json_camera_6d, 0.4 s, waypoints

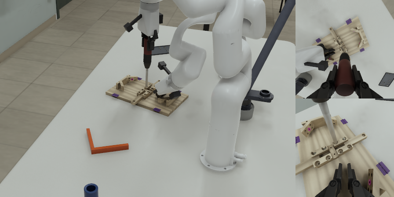R 57 -25 1718, -37 29 88, 87 -22 44, 11. L 1 -228 1667, -4 86 52, -50 -47 73, 34. Camera 896, 4 -86 -51
{"right": {"position": [0.057, -0.025, 1.718], "rotation": [-0.320, -0.932, 0.171, 0.870, -0.218, 0.442], "gripper": 0.011}, "left": {"position": [0.001, -0.228, 1.667], "rotation": [-0.867, 0.227, -0.442, -0.496, -0.466, 0.733], "gripper": 0.034}}

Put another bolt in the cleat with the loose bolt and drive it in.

{"right": {"position": [0.058, -0.022, 1.722], "rotation": [-0.320, -0.932, 0.171, 0.870, -0.218, 0.442], "gripper": 0.011}, "left": {"position": [0.000, -0.229, 1.667], "rotation": [-0.867, 0.226, -0.443, -0.496, -0.469, 0.731], "gripper": 0.000}}
